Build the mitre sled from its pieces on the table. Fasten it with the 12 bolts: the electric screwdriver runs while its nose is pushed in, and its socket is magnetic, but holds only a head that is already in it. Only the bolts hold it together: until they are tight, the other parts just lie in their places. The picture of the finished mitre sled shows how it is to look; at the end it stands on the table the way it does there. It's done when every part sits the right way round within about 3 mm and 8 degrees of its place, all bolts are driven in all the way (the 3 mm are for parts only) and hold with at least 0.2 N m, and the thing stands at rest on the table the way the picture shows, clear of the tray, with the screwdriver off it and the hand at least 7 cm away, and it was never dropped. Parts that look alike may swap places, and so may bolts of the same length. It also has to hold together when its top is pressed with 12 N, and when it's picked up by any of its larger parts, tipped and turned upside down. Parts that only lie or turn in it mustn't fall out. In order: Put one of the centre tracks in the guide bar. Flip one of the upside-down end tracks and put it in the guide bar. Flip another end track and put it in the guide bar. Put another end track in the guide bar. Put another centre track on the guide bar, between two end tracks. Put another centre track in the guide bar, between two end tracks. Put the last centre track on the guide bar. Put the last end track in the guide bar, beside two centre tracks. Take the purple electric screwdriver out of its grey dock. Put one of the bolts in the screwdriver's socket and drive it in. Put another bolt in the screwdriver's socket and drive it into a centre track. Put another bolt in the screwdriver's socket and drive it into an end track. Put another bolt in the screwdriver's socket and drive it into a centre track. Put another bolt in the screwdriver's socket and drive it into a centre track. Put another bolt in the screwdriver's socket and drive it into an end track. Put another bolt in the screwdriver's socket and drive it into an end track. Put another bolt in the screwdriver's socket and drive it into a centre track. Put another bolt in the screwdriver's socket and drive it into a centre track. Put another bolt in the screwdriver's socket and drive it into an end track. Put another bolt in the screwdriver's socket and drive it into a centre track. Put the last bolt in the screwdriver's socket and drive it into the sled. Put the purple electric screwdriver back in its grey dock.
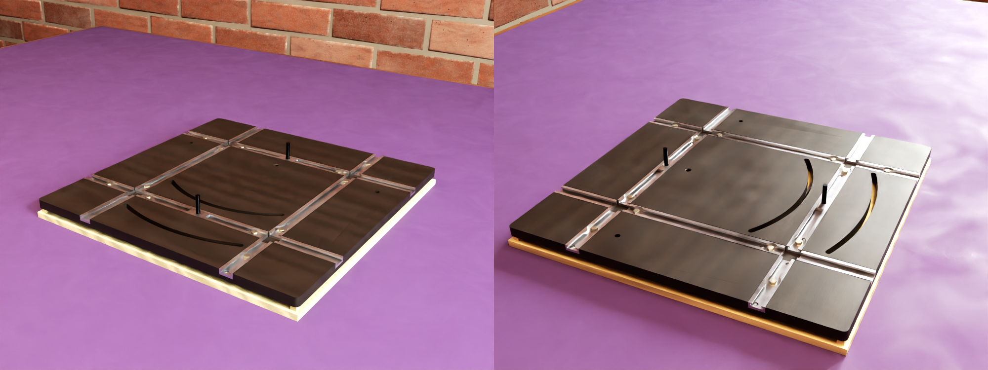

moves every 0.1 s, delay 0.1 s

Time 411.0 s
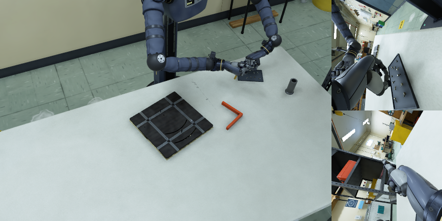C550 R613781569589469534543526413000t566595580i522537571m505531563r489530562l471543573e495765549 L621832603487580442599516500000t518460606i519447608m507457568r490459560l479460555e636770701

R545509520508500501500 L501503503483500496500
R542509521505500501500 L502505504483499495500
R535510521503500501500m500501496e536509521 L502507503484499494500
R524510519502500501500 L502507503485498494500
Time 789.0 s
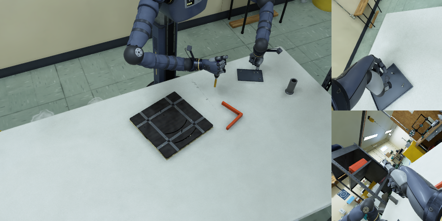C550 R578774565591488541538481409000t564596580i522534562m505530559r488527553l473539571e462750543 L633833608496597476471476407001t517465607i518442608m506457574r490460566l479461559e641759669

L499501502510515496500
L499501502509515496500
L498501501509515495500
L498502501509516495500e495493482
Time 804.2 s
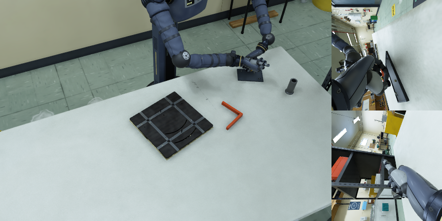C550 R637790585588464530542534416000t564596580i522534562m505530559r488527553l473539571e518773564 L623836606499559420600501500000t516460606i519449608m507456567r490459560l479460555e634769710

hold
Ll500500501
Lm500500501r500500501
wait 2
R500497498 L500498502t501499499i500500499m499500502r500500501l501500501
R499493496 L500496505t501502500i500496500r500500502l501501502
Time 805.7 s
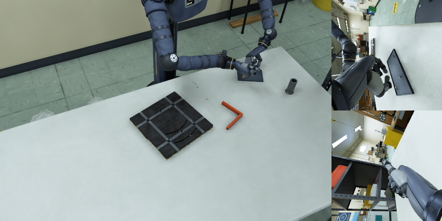C550 R617785564595475519526528408000t564596580i522534562m505530559r488527553l473539571e497765549 L627829605509579439599500516001t518465606i518442608m506456574r490460566l479461559e642758706

R461497467494509505500 L507490490514489504500
R461497467494509504500e466487490 L508491489514488504500
R461497466494509504500 L508492489513488504500
R462496465494509504500 L507491489512488504500
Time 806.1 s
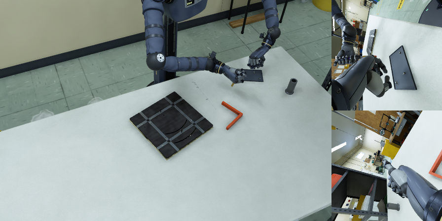C550 R600784549598483508512521403000t564596580i522534562m505530559r488527553l473539571e482759545 L631826601513590458595501532001t518465606i518441608m506456574r490460566l479461559e645754698

R461496465494509503500e468486496 L507492489512488505500
R459495466494510503500 L507493489511487505500
R460495467494510503500 L508494489510486505500
R462495467494509503500e472486500 L509494490510486506500
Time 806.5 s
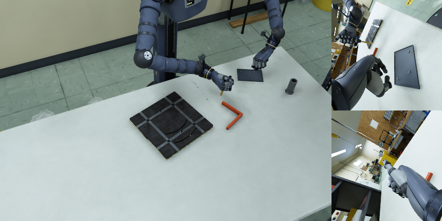C550 R583782533599488495496512401000t564596580i522534562m505530559r488527553l473539571e467754544 L634823597512596477587501550001t518465606i518441608m506456574r490460566l479461559e647752691

R462496467495509503500 L509495491509486506500
R462496466495509503500 L508495491508486506500
R460497467494509502500e476488504 L508495491507486506500
R459498467494510502500 L508496490506486506500
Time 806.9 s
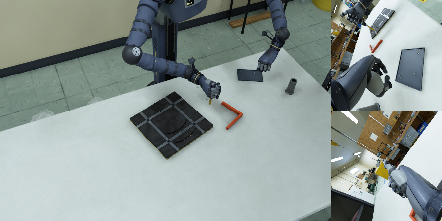C550 R567781517598491483483503402000t564596580i522534562m505530559r488527553l473539571e456748545 L638821593506599492574501567001t518465606i518441608m506456574r490460566l479461559e647751685

R459498468495510502500 L507499492505487504500
R460497469495510502500 L506502494504490503500
R460496469494510502500e484489505 L503505497502494502500
R459497468494510502500 L501506499
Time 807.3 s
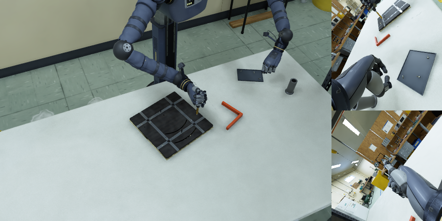C550 R549780503595491469469494405000t564596580i522534562m505530559r488527553l473539571e447744547 L640821590500600500562500579001t518465606i518441608m506456574r490460566l479461559e647751682

R460497467495509501500 L500504500500499500500
R461498467495509501500
R461498468495510501500
R463499471495510501500
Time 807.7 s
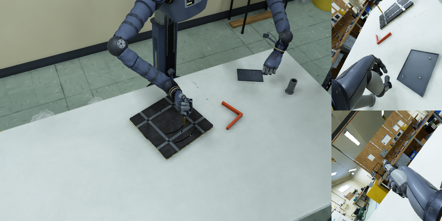C550 R531779488590490457456486411000t564596580i522534562m505530559r488527553l473539571e442741549 L640822590500600500561500580001t518465606i518441608m506456574r490460566l479461559e647751682

R471504478496507501500e500499500 L500500501
R482510486497505501500
R492516493
R497520498
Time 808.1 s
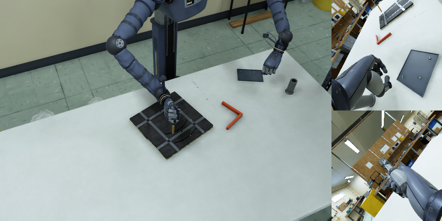C550 R520782479585488450448481417000t564596580i522534562m505530559r488527553l473539571e443743549 L640822590500600500561500580001t518465606i518441608m506456574r490460566l479461559e646751682

R499515500t499500500
R499510500
R500504500t498501499
Rt496502499
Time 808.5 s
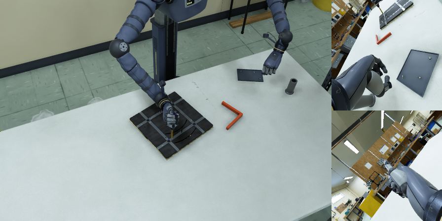C550 R519788478585487449448481417000t563596580i522534562m505530559r488527553l473539571e445746549 L640823590500600500561500580001t518465606i518441608m506456574r490460566l479461559e646751682

Rt495502499
Rt495502499
Rt495502499
hold
Rt497501499
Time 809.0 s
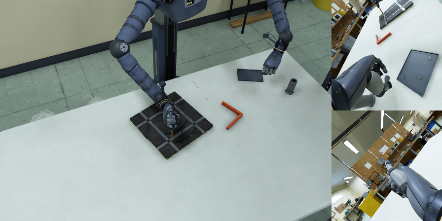C550 R520788478585488449448481417000t554600578i522534562m505530559r488527553l473539571e445746549 L640823590500600500561500580001t518465606i518441608m506456574r490460566l479461559e646751682

hold
hold
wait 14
R500500500
R500501500
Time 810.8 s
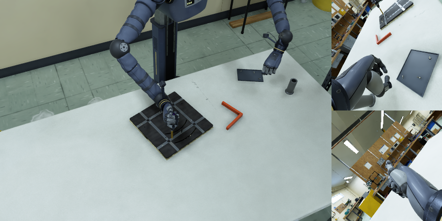C550 R520788478585488449448481417000t554600578i522534562m505530559r488527553l473539571e445746549 L640823590500600500561500580001t518465606i518441608m506456574r490460566l479461559e646751682

hold
R499502501
R499503500
R500502500
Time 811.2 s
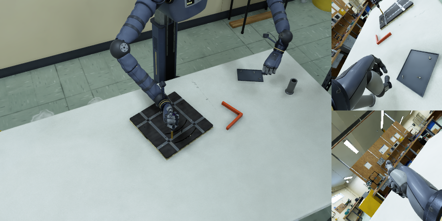C550 R519789478585488449448481417000t554600578i522534562m505530559r488527553l473539571e446747549 L640823590500600500561500580001t518465606i518441608m506456574r490460566l479461559e646751682

R500501500
R500501501
hold
hold
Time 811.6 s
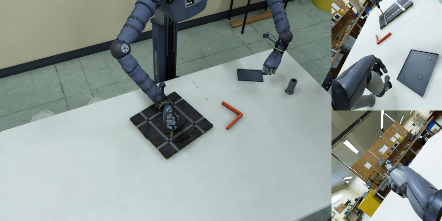C550 R519790478585488449448481417000t554600578i522534562m505530559r488527553l473539571e446747549 L640823590500600500561500580001t518465606i518441608m506456574r490460566l479461559e646751682

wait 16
R500500500
R501502500
R501503501
R501504501
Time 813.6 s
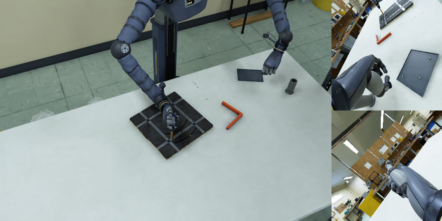C550 R520791478585488449448481417000t554600578i522534562m505530559r489527553l473539571e447747549 L640822590500600500561500580001t518465606i518441608m506456574r490460566l479461559e646751682

R500505500
R500505500501500500500
R500505500
hold
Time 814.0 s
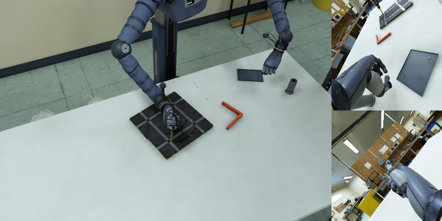C550 R520791478585489449448480417000t554600578i522534562m506530559r489527553l473539571e447748549 L640822590500600500561500580001t518465606i518441608m506456574r490460566l479461559e646751682

R500504500
hold
hold
hold
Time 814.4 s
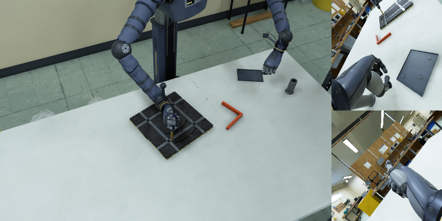C550 R520792478585489449448480417000t554600578i522534562m506530559r489527553l473539571e447748549 L640822590500600500561500580001t518465606i518441608m506456574r490460566l479461559e646751682

R499504501
R499505501
hold
hold
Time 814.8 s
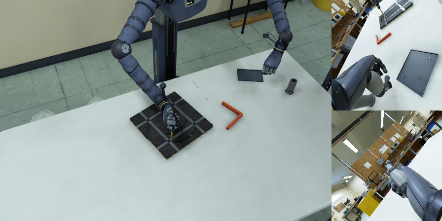C550 R520792478585489449448480417000t554600578i522534562m506530559r489527553l473539571e447748549 L640822590500600500561500580001t518465606i518441608m506456574r490460566l479461559e646751682

hold
R500505500
hold
hold
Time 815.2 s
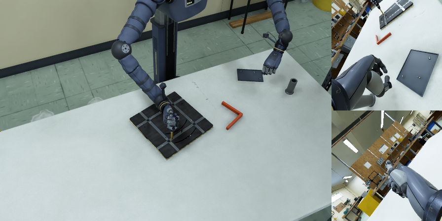C550 R520792478585489449448480417000t554600578i522534562m506530559r489527553l473539571e447748549 L640822590500600500561500580001t518465606i518441608m506456574r490460566l479461559e646751682

hold
hold
hold
hold
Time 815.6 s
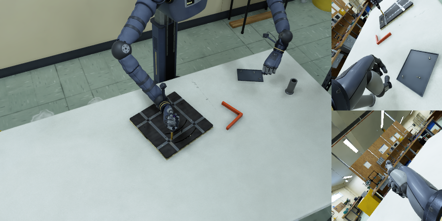C550 R520792478585489449448480417000t554600578i522534562m506530559r489527553l473539571e447748549 L640822590500600500561500580001t518465606i518441608m506456574r490460566l479461559e646751682

hold
hold
hold
hold
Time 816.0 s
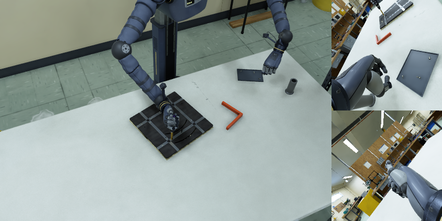C550 R520792478585489449448480417000t554600578i522534562m506530559r489527553l473539571e447748549 L640822590500600500561500580001t518465606i518441608m506456574r490460566l479461559e646751682

hold
hold
hold
hold
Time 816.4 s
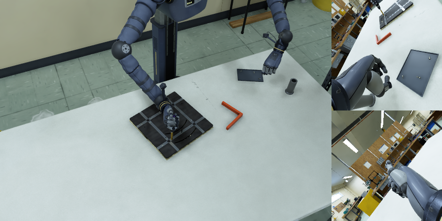C550 R520792478585489449448480417000t554600578i522534562m506530559r489527553l473539571e447748549 L640822590500600500561500580001t518465606i518441608m506456574r490460566l479461559e646751682

hold
hold
hold
hold
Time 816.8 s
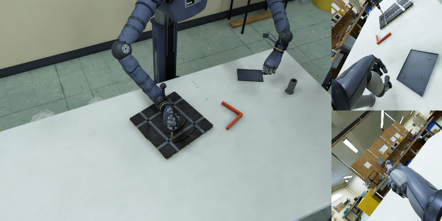C550 R520792478585489449448480417000t554600578i522534562m506530559r489527553l473539571e447748549 L640822590500600500561500580001t518465606i518441608m506456574r490460566l479461559e646751682

hold
hold
hold
hold
hold
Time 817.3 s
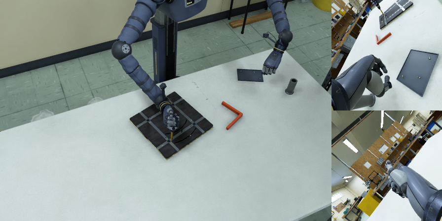C550 R520792478585489449448480417000t554600578i522534562m506530559r489527553l473539571e447748549 L640822590500600500561500580001t518465606i518441608m506456574r490460566l479461559e646751682

hold
R499505500
hold
R500505501
hold
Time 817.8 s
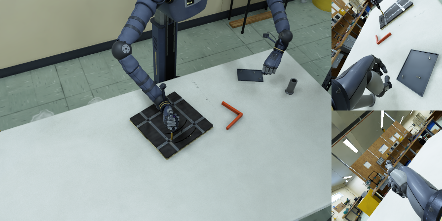C550 R520792478585489449448480417000t554600578i522534562m506530559r489527553l473539571e447748549 L640822590500600500561500580001t518465606i518441608m506456574r490460566l479461559e646751682

R500505501
hold
R500506501
hold
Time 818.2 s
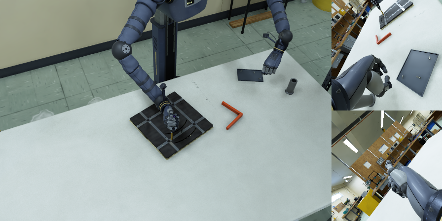C550 R520793478585489449448480417000t554600578i522534562m506530559r489527553l473539571e448749549 L640822590500600500561500580001t518465606i518441608m506456574r490460566l479461559e646751682

R500506500
hold
hold
hold
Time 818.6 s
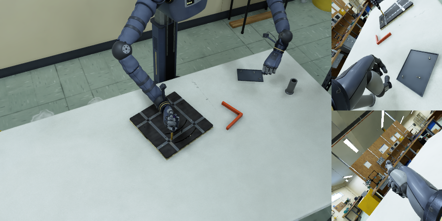C550 R520793478586489449448480417000t554600578i522534562m506530559r489527553l473539571e448749549 L640822590500600500561500580001t518465606i518441608m506456574r490460566l479461559e646751682

hold
hold
hold
hold
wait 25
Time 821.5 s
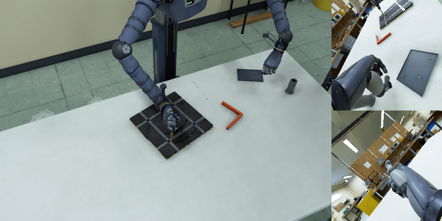C550 R520793478585489449448480417000t554600578i522534562m506530559r489527553l473539571e448749549 L640822590500600500561500580001t518465606i518441608m506456574r490460566l479461559e646751682

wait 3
Lt500499500
R499504501 L500501500499499501500
R499502501 L500501501498497502500
R500497501 L499502503496493504500
R500492501 L499502505494489506500
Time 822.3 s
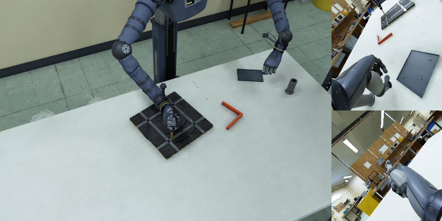C550 R520792478585489449448480417000t554600578i522534562m506530559r489527553l473539571e447748549 L640823591497600496556505583000t518464606i518441608m506456574r490460566l479461559e646752685

R501485503500499499500 L498503507493487507500
R504476506500498499500 L498503508492486507500
R511478516500496500500e492487500 L498503509492485508500
R519484527500492500500 L498503508492485508500
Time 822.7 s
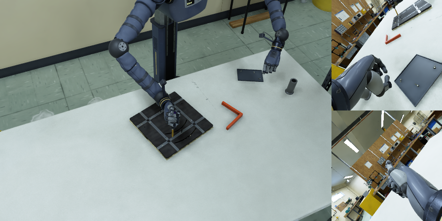C550 R522784482587488452450481415000t554600578i522534562m505530559r488527553l473539571e443744549 L639824593488598484537519591000t518464606i518441608m506456574r490460566l479461559e645754695

R525490534500489500500 L498504507493485507500
R529494538500486500500 L498504507494485507500
R530495541500486500500 L498504508494485507500
R529494542500486500500e502499498 L497504508494484507500
